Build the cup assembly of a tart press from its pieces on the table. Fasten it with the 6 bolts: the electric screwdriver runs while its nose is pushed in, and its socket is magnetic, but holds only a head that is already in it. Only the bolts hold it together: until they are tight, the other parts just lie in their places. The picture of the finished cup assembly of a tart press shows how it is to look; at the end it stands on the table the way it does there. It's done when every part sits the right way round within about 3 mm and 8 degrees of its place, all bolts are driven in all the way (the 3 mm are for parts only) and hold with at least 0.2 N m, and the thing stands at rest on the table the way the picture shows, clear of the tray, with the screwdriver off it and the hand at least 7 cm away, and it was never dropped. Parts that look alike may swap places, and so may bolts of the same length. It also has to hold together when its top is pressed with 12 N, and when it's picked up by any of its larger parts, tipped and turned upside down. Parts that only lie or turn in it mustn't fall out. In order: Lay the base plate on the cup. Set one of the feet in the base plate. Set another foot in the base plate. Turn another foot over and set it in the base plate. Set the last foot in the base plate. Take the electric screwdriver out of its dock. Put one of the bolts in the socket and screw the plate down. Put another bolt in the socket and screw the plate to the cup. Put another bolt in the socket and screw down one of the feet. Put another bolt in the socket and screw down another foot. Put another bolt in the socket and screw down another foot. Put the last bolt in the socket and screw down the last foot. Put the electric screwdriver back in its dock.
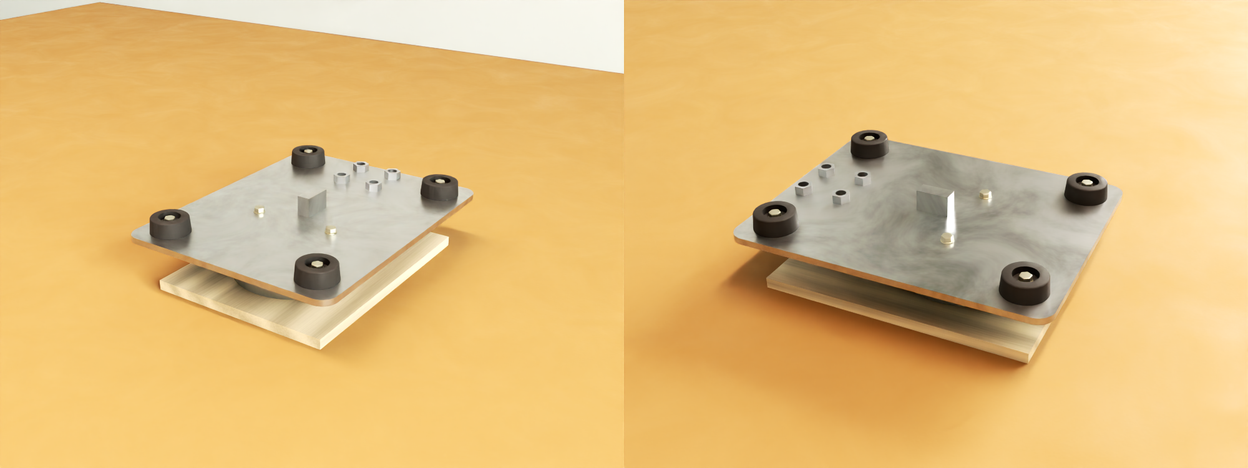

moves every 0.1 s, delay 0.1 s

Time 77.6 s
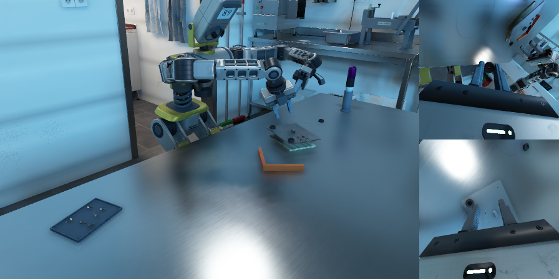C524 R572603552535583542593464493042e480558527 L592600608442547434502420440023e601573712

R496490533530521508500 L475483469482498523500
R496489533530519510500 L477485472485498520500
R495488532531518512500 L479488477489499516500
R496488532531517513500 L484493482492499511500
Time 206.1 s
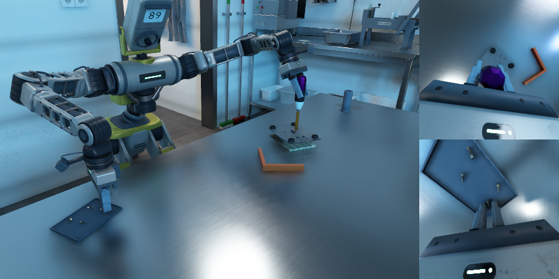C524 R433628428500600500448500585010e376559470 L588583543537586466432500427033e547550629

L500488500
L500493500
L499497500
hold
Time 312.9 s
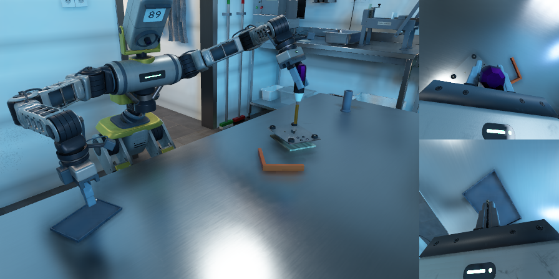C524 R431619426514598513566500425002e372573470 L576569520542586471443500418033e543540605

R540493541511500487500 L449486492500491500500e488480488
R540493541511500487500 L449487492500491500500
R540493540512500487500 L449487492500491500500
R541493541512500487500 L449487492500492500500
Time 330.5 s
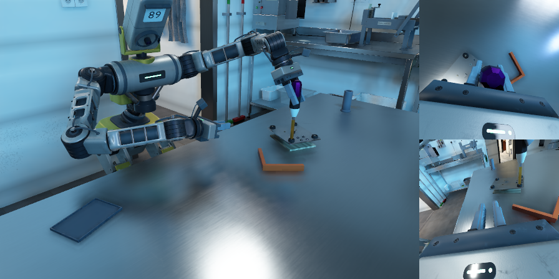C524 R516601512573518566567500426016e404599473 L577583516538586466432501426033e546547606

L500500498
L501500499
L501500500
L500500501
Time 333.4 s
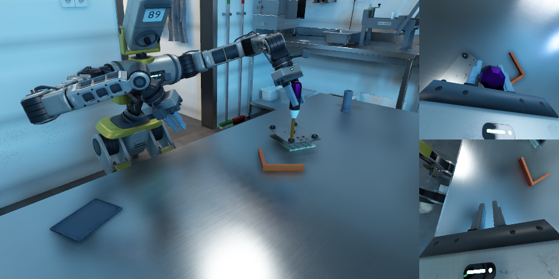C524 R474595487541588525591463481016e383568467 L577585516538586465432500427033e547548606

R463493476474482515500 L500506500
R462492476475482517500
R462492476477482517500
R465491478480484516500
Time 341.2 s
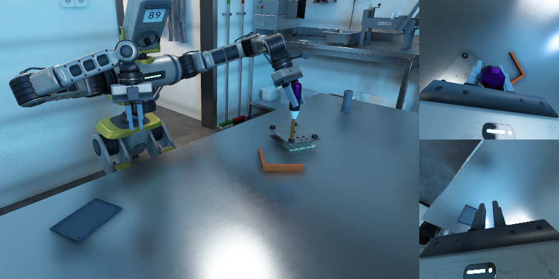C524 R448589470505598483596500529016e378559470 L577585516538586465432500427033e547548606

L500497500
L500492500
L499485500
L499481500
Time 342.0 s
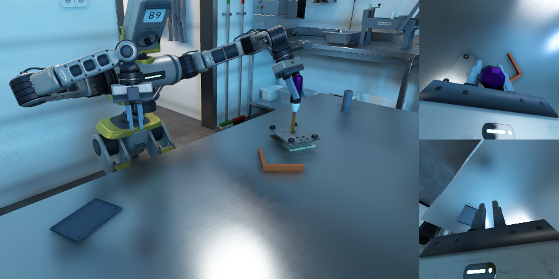C524 R448589470505598483596500529016e378559470 L577578516537586465432500427033e546546605

hold
hold
hold
hold
hold
hold
hold
hold
hold
hold
L500499500
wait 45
L498498501
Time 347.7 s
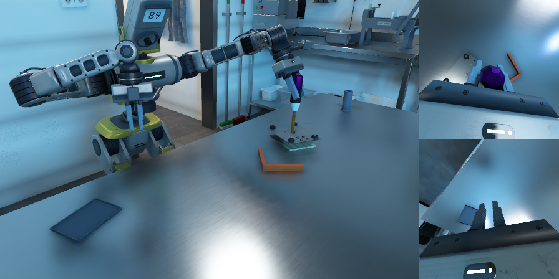C524 R448589470505598484596500529016e378559470 L577578516537586465432500427033e546546605

L495496502
L489493503500502500500
L481489504500504500500e499492508
L472487506500506500500
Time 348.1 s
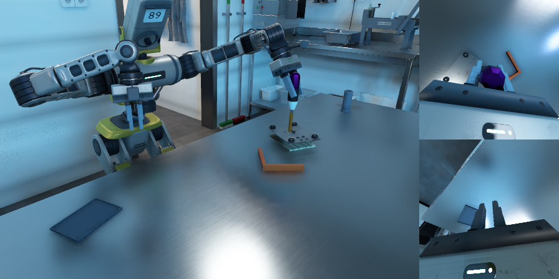C524 R448589470505598484596500529016e378559470 L573576517536586464430500429033e545544607

L464484507500508500500
L458484508500510500500
L455482509500511500500
L454482510500511500500
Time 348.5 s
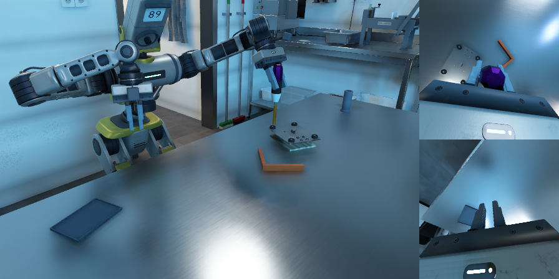C524 R448589470505598484596500529016e378558470 L556569520532586459421500439033e545541612

L455482510500511500500
L458483509500510500500e495490507
L463485508500508501500
L470488506500506501500
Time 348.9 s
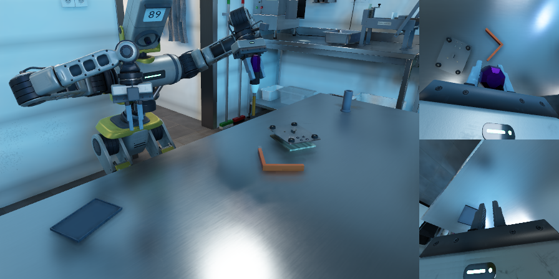C524 R448589470505598484596500529016e378559470 L538563524525586455413500451033e543538615

L479492504500504500500
L487495503
hold
hold
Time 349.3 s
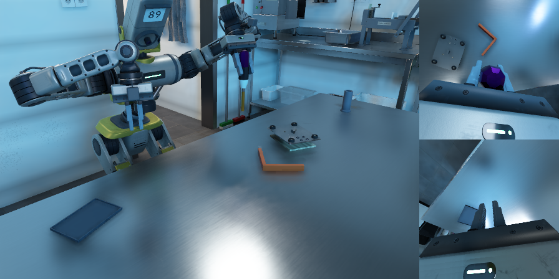C524 R448589470505598484596500529016e378559470 L532560526524586454411500454033e542536615

hold
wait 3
R499500500 L499499499 B500500497
R496500499 L498499497500501500500 B500500491
R492500498500502500500 L496498494500502500500 B500500483
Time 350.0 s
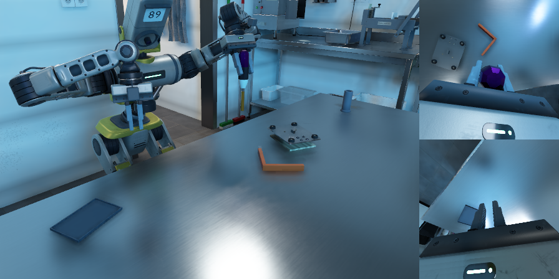C524 R447589470505598483596500528016e376559470 L532561525523586454411500455033e542536614

R489500498500503500500 L493498491500503500500 B500500476
R487500498500503500500 L492499489500503500500 B500500469
R486500499500503500500 L491500489500503500500 B500500463
R486500500500503500500 L492499490500503500500 B500500456
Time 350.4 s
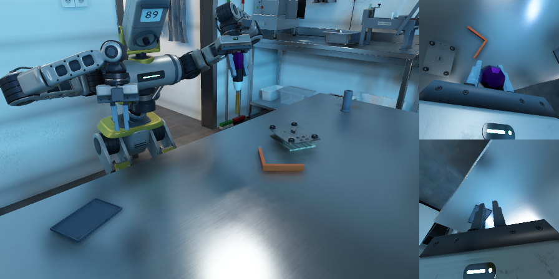C524 R433589469503598483599500517016e361560477 L524560513518586452406500465033e543535599

R487499500500503500500 L491499491500504500500 B500500450
R488500500500503500500 L491499491500503500500 B500500444
R489500501500503500500 L491499491500503500500 B500500439
R489500502500503500500 L491498493500503500500e495495494 B500500434
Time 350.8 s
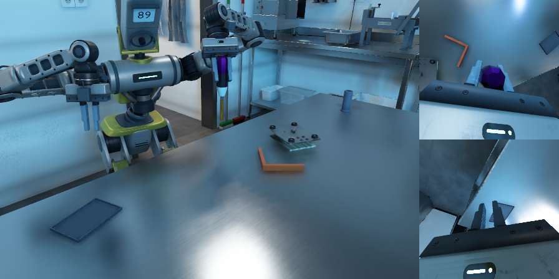C524 R410589470500598482600500497016e340561491 L507561495508586449401500485033e542535576

R490500502 L491499494 B500500430
R490500503500502500500 L492498495499502500500 B500500426
R492500503500502501500 L493499496 B500500422
R493500503500502500500 L493499497500502500500 B500500419
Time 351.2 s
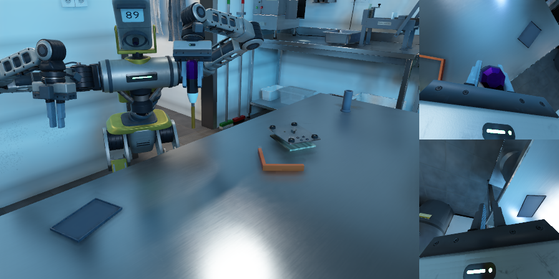C524 R381589478496598483596499473016e319561515 L482560478495586449400500510033e535533550

R494500503500502500500 L494499498500502500500 B500500417
R495500503 L495499499 B500500416
R497499502 L496499499500501500500 B500500415
R497500502500501500500 B500500414
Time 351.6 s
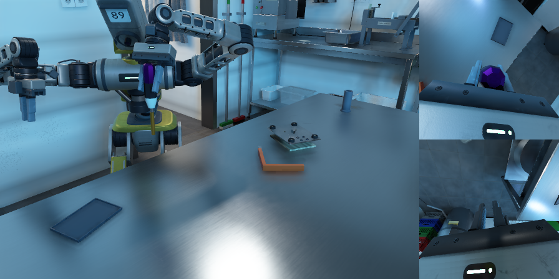C524 R354589494491598485586500448016e303562546 L451560468481586452407500536033e520533523

L498499500 B500500414
B500500415
L501499501 B500500416
R501500499 L503499501 B500500418
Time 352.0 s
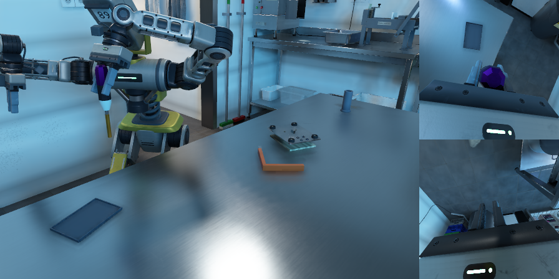C524 R332589516488598487569500428016e297562579 L419561466470586459419500559033e501533502

R502500498500499500500 L504498500 B500500421
R503500496 L505498499499499500500 B500500425
R503499495501498500500 L506499499 B500500428
R503499494 L507499499500498500500 B500500432
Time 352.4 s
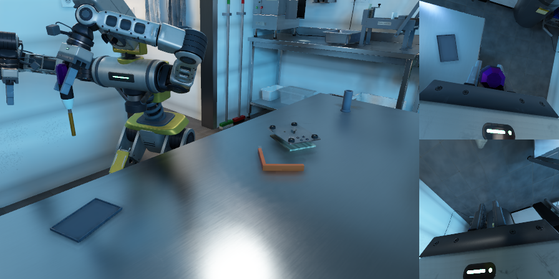C524 R319589538485598490552499414016e298562607 L393560470461586466434500575033e481534488

R503500493500498500500 L507499498 B500500437
R503500492 L508499498500498500500 B500500443
R503500491500498500500 L510499497500497500500 B500500448
R503500490500497500500 L510499496500497500500 B500500454
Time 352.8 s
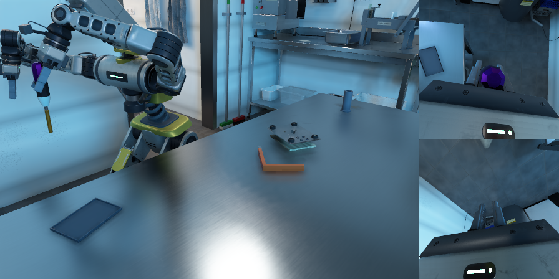C524 R312589556484598493538500407016e303561626 L375560477456586472447500584033e465534479

R503500490500497500500 L510499495500497500500 B500500460
R503500489500497500500 L511499494500497500500 B500500467
R503500488500497500500 L512499494500497500500 B500500474
R503500487500497500500 L512499494500497500500 B500500481
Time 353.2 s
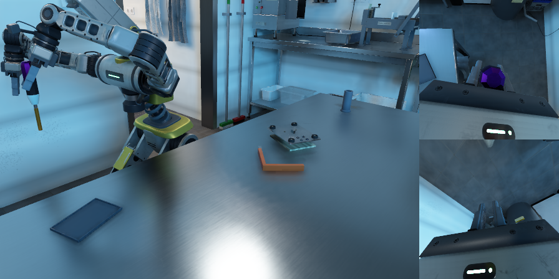C524 R310589564484599495531500405016e306560634 L367560481455586475452500588033e458535475

R503500487500497500500 L512499494500497500500 B500500488
R503500487500497500500 L513499493500497500500
R503500487500497500500 L512499493500497500500 B494500499
R502500490500497500500 L510499495 B484500500
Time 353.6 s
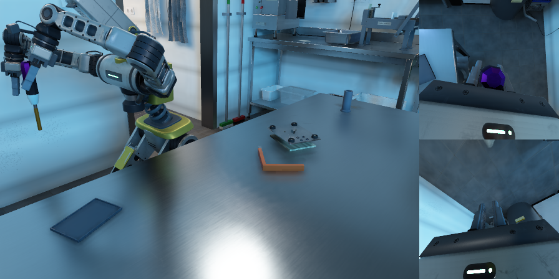C524 R311589562484599494533500406016e307559631 L369560480455586475451500587033e460536475

R502499495 L507498499500499500500 B471500500
L504497501500499500500 B460500500
R501499500 B450500500
B443500500
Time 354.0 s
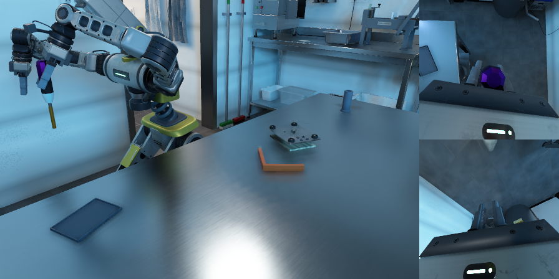C524 R320589569484599494535500406016e317559641 L380560488456586474449500586033e473536486

L501499501 B438500499
B435500499
B433500499
B434500500
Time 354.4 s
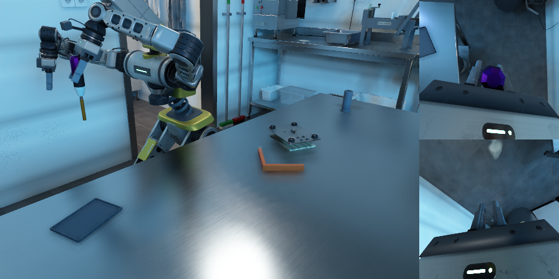C524 R339589588484599494535500406016e337559661 L399560508456586474449500586033e492536505

B438500500
B444500500
B452500500
B461500500
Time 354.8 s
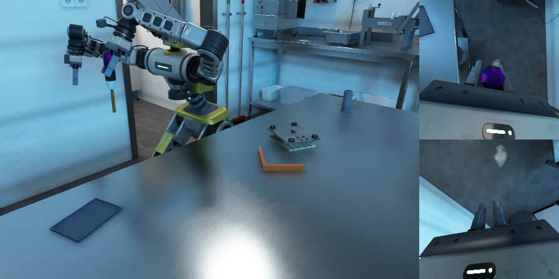C524 R357589607484599494534500406016e354559678 L417560526456586474449500586033e509536523

B471500500
B483500500
hold
R500501498e501496500 L500500498 B500500504
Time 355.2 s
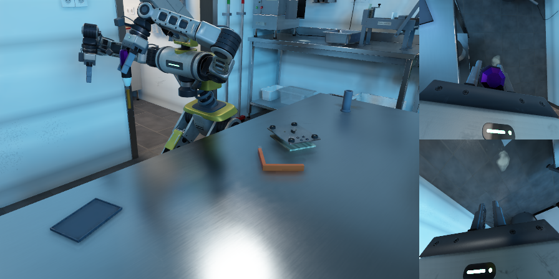C524 R365589615484598494534500406016e360559684 L425560534456586474449500586033e515536529

R501501495500499500500 L503500497500499500500e505498502 B501500511
R503499491500498501500 L509498496500498500500 B500500518
R503499489500497500500 L512498496500497500500 B499500525
R503500488500497500500 L512499495500497500500 B499500532
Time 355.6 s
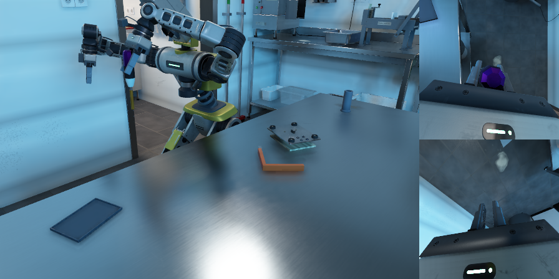C524 R367589608484598493540500408016e358558676 L431560530457586471445500583033e523536531

R504500487500497500500 L513499495500497500500 B499500539
R505500487500496500500 L513499496500497500500 B500500545
R505500489500497500500 L513499496500497500500 B500500551
R505500490499497500500 L512498497500497500500 B500500556
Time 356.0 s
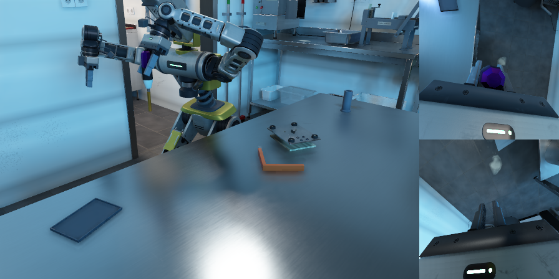C524 R374589589486599491555500416016e355557654 L450560524463586465431500573033e541538538

R506500490499497500500 L512499498500497500500 B500500561
R506499491500497500500 L511499499500497500500 B500500566
R506499492500498500500 L510499499 B500500571
R506500493500498500500 L510499500500498500500 B500500575
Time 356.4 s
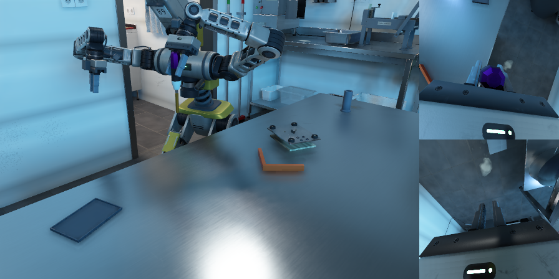C524 R389589566488599488572500431016e357557626 L478560520471586457417500555033e564539553

R506500494500498500500 L509499501500498500500 B500500578
R505500495500498500500 L507499501500498500500 B500500580
R505500496 L506499501 B500500583
R504500497499499500500 L505499502500499499500 B500500585
